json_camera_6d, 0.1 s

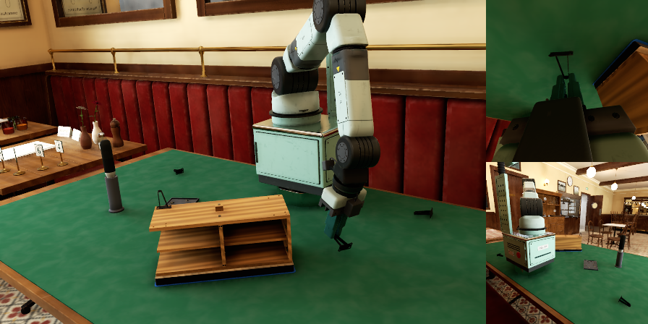R 216 164 1165, -14 83 54, -85 18 -50, 9. Camera 573, -8 -95 -30
{"arm": {"position": [0.216, 0.164, 1.165], "rotation": [0.509, 0.524, -0.683, -0.850, 0.179, -0.496], "gripper": 0.009}}

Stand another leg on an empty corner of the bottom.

{"arm": {"position": [0.201, 0.151, 1.166], "rotation": [0.587, 0.655, -0.476, -0.748, 0.213, -0.629], "gripper": 0.006}}
